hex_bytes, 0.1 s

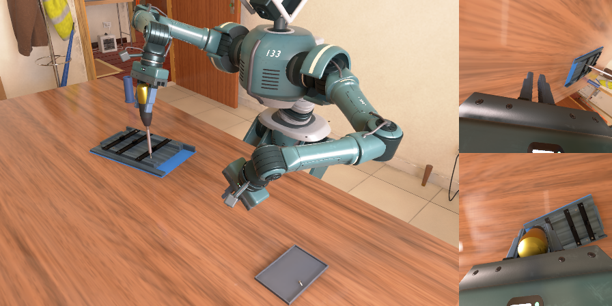R -245 432 1020, -22 94 -25, -75 0 66, 37. L 10 569 762, -38 80 47, -57 -60 56, 12. Base. Camera 647, 1 50 87, 100 -2 0

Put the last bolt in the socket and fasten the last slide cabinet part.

800800800800800800FFF84C6F87638B3855654E50800800800
